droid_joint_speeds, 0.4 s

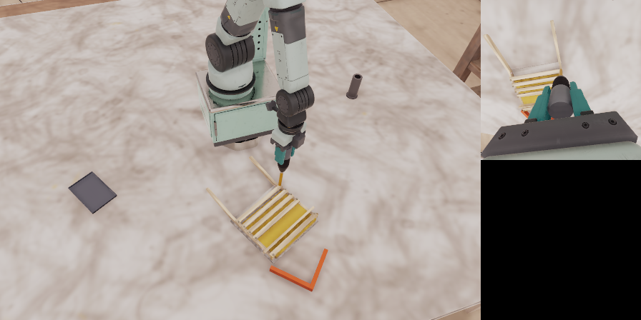R joints -16 22 -1 138 -1 21 -11, 303 47 192, -1 -1 -100, -45 90 -1, 36. Camera 901 -280 1010, -59 19 -78, 30 95 0

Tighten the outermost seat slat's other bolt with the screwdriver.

[0.03, -0.03, 0.00, 0.00, -0.01, 0.03, -0.02, 1.00]
